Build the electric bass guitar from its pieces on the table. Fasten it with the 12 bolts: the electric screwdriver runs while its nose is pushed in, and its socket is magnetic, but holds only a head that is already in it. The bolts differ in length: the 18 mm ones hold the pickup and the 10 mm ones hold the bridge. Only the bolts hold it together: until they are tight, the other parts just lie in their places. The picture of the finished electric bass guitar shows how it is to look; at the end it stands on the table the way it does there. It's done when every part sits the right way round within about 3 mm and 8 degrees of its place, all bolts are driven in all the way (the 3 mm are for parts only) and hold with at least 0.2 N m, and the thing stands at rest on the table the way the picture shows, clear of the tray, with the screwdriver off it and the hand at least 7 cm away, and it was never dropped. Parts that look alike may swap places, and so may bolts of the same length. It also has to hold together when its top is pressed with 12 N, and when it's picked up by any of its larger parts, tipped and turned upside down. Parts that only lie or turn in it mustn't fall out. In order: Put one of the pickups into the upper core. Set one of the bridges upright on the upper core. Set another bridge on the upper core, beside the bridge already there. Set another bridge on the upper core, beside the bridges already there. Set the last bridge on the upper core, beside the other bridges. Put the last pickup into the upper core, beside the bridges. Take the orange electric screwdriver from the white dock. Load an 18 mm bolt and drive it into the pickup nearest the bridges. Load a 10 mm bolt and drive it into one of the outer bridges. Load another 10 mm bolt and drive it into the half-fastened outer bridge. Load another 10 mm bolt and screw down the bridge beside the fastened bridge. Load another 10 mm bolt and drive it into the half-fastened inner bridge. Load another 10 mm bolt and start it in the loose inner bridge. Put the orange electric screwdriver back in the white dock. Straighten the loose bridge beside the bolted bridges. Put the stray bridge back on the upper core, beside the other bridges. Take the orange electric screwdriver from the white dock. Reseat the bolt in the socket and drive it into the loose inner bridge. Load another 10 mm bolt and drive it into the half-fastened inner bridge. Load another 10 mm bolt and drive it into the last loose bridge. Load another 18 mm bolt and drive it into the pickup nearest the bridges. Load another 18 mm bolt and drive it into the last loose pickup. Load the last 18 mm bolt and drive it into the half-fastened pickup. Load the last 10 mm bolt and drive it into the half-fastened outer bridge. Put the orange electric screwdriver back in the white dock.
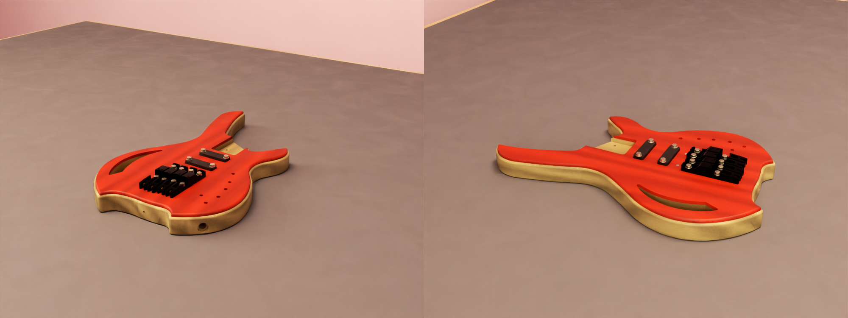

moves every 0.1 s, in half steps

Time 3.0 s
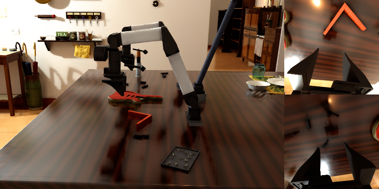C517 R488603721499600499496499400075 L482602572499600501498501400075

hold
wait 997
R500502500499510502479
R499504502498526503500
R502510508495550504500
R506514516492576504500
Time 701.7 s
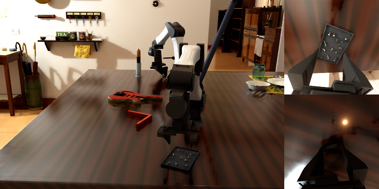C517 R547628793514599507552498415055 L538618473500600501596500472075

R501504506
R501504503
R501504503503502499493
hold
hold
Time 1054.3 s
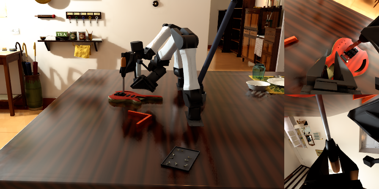C517 R475590636456510411590504456029 L489611626429567476468501595024

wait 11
R492472497
R492470497
R491470499
hold
R491478499
R491484499
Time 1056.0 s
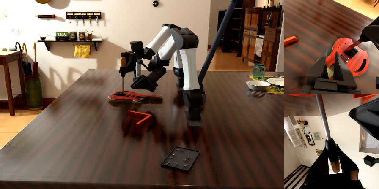C517 R474590636456510411590505456029 L489611626429567476468501595024

R490484498
R490482498
hold
hold
hold
R493474495
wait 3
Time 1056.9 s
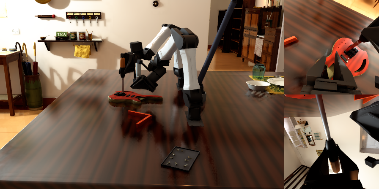C517 R474591636456510411590504456029 L489611626429567476468501595024

hold
hold
hold
hold
hold
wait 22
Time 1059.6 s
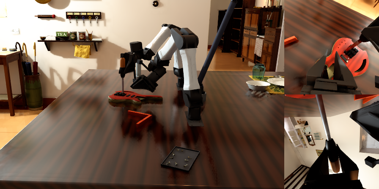C517 R474591636456510411590504456029 L489611626429567476468501595024

hold
hold
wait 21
R495478497
R497480498
R497482498
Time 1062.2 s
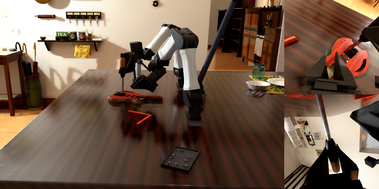C517 R474591636456510411590504456029 L489611626429567476468501595024

R497486498
R496486499
R494488498
R495488497
R496486495
